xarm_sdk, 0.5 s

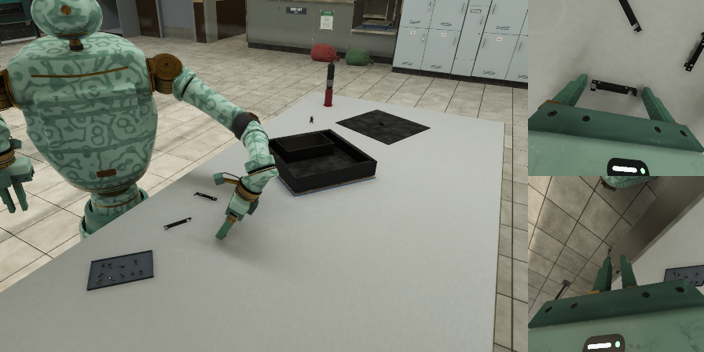R 400 -198 887, 0 0 -100, 0 100 0, 16. L 519 298 777, -25 -43 -87, -86 51 -1, 96. Base. Camera 1327 91 1407, -80 32 -50, 37 93 0
right.set_servo_cartesian([400.2, -198.4, 887.1, 179.8, 0.2, 179.9])
right.set_gripper_position(126)
left.set_servo_cartesian([519.3, 298.1, 777.3, -179.6, -30.0, -121.1])
left.set_gripper_position(744)
base.move(0.0, 0.0, 0.0)

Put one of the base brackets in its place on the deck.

right.set_servo_cartesian([400.3, -198.5, 887.2, 179.9, 0.1, 179.9])
left.set_servo_cartesian([518.8, 296.6, 773.1, -179.8, -30.0, -120.9])
left.set_gripper_position(540)
base.move(0.0, -0.1, 0.0)
